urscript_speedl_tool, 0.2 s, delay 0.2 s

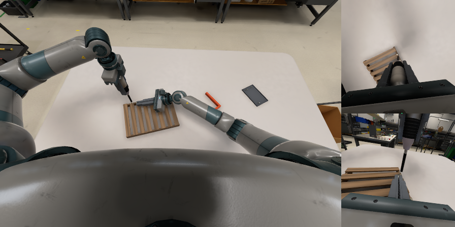R -193 664 372, -93 36 5, 5 0 100, 2. L -239 535 385, 0 100 0, 5 0 100, 36. Base. Camera 710, 0 91 42, 100 0 0

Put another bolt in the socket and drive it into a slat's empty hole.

speedl(in_tool([0.047, 0.054, -0.026, 0.00, 0.16, 0.01]), a=5) # right
rq_move(246) # right
speedl(in_tool([-0.035, 0.108, -0.121, 0.00, 0.00, 0.00]), a=5) # left
rq_move(254) # left
set_base([0.000, 0.000, 0.00])
